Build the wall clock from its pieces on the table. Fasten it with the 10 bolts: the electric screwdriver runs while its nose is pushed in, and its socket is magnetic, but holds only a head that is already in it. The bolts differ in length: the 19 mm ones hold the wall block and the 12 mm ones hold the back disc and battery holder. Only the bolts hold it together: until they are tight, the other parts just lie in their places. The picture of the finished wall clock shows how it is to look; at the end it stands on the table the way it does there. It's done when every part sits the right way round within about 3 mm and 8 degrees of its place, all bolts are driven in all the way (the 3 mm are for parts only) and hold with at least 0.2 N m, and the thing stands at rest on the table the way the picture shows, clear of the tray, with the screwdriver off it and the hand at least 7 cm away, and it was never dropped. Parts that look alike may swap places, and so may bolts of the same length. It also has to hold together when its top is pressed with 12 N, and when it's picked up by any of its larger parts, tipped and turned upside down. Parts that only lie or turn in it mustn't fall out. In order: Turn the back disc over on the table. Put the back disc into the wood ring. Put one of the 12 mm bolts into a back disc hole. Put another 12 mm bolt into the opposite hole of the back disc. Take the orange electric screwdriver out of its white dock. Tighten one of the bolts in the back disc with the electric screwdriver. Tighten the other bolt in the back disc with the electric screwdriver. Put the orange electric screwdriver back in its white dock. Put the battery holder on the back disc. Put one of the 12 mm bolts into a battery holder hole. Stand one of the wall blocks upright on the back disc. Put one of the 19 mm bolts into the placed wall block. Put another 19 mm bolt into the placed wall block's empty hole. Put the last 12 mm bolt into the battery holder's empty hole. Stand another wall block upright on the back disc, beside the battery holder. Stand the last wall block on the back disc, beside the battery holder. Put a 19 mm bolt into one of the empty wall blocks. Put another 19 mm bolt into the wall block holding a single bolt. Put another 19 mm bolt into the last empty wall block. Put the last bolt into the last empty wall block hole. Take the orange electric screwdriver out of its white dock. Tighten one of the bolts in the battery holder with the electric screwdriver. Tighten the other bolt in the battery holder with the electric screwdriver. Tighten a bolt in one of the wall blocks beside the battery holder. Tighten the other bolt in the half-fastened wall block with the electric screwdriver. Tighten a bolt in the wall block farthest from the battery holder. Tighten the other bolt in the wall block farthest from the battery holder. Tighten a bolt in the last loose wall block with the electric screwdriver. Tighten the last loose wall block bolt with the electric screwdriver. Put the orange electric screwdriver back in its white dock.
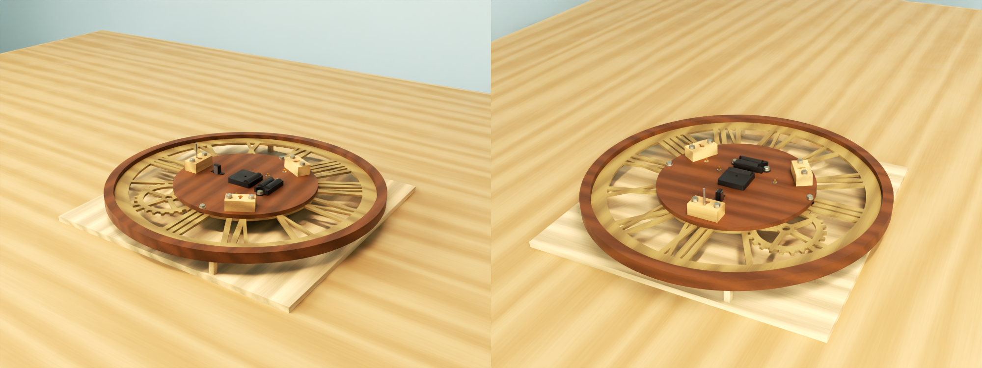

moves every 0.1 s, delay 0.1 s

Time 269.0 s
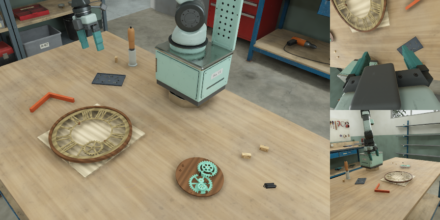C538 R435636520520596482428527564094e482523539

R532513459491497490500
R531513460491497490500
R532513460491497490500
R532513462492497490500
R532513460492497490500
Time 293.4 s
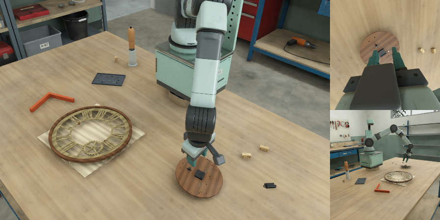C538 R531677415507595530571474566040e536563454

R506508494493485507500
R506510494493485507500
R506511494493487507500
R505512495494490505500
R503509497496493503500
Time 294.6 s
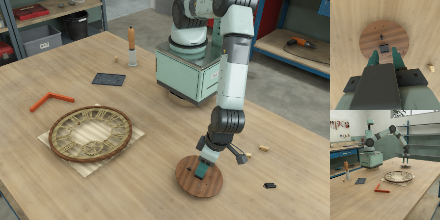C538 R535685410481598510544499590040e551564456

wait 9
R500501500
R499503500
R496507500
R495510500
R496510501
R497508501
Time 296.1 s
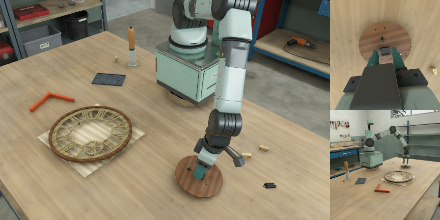C538 R533688411481598510544499590040e550566455

R498507501500499500500
R498506501
R499504501
R499502500
hold
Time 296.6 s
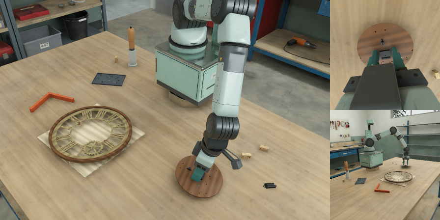C538 R532691411481598510543499590040e549569454

R500500500500500500460
hold
hold
hold
hold
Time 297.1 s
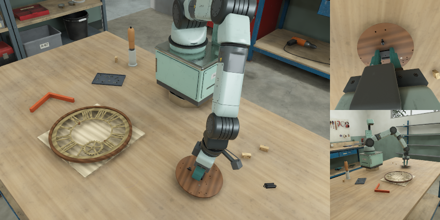C538 R532691411481598510543499590028e549569454

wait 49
R500499500
R500497500
R500494500
R500490499499500499500
R500486499498500496500
R501483499496500493500
R501478499495500490500
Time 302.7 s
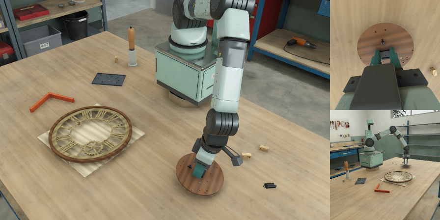C538 R532687411483598509543499590028e548565455

R498476502495498489500
R488477506495494491500
R477481512497491494500
R467485517499488497500
R461490520500485499500
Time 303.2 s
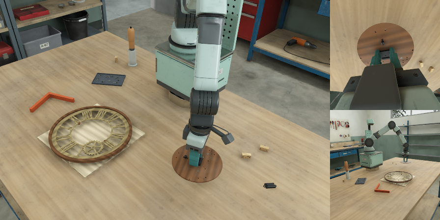C538 R527676413499600500536500593028e531551461

R460494522500484500500
R458495523501484500500
R458495523501484500500
R458496524500484500500
R457497524500484500500
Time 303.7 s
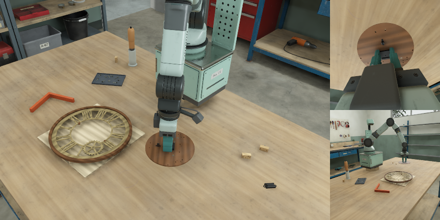C538 R507672423500600500510500599028e513544467

R459499522501484500500
R459500522500484500500
R459501523500484500500
R458500523500484500500
R457500524500484500500e464502523
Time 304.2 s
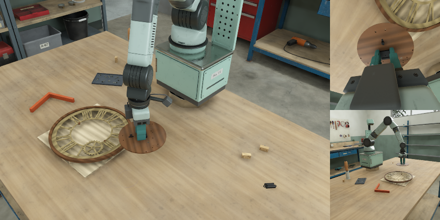C538 R482671436500600500476500597028e495542476

R457501523500484500500
R456502522500484500500
R457503521500484500500
R457504522500484500500
R458504522500484500500
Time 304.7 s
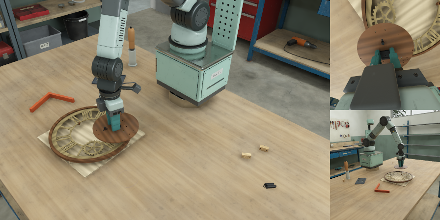C538 R458672448500600500448500585028e477544488

R460506522500484500500
R464510520500486501500
R471515517500489501500
R480519512500493500500
R490521506500496500500
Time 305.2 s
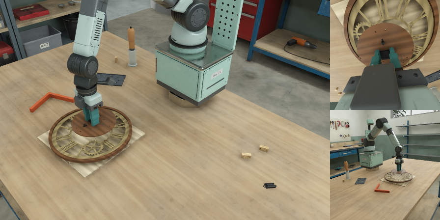C538 R438677459500600500427500568028e463551498

R496520503
R500515501
R500508500
R500504500
hold
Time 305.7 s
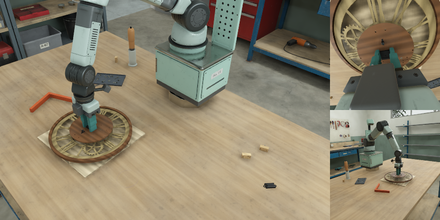C538 R435686460500600500424500565028e459558497

hold
R500500499
hold
R500500500
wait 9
R500500500
R499502500
R499503500
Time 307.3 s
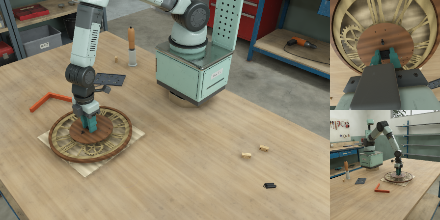C538 R435687460499600500424500565028e459558496

R499504500
R499505499
R500504500
R501503500
R501502500
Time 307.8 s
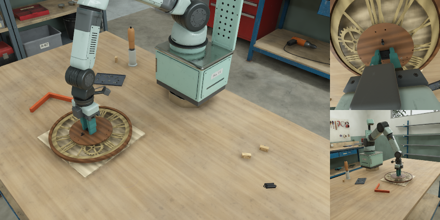C538 R434689460499600500424500565028e458560496

R500501500
hold
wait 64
R500500500500500500514
R500500500500500500508
hold
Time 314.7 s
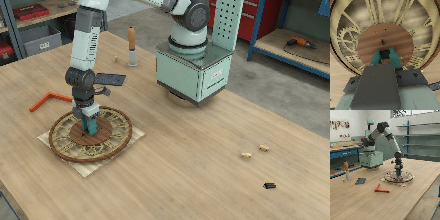C538 R435690460499600500424500565030e458561495

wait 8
R500499500
R500497500
R500493501501500499500
R500488505
R501485515503499497500
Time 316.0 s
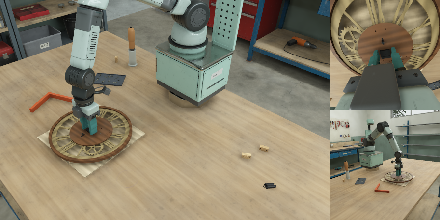C538 R435688460500600500424500565036e458560496

R503485528507497494482
R504489540510497491500
R505493548512497490500
R505495552513496489500e491502519
R505497554514496489500
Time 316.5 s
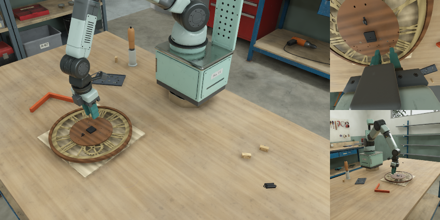C538 R436682477511598514422500562020e456556504

R505499554514496489500
R505500554514496490500
R504501554515496490500
R503503554515496490500
R503503553514496490500
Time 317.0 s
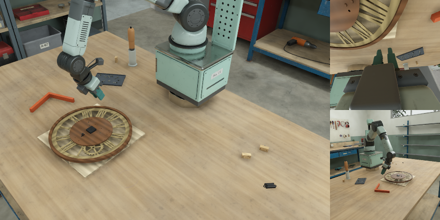C538 R438681507527587541417500556018e452559511

R503502552514496491500e490517506
R502503551515496491500
R501504551515496491500
R502506550515496492500
R502507550515496492500
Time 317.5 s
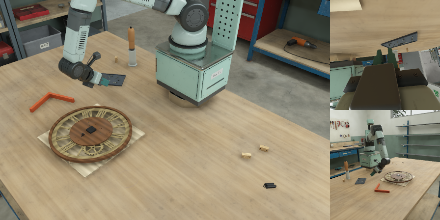C538 R438683536537567565413500549018e446569513

R502509545513496493500
R502510536510497495500
R502508523507498497500
R501506511504499498500
R500503504
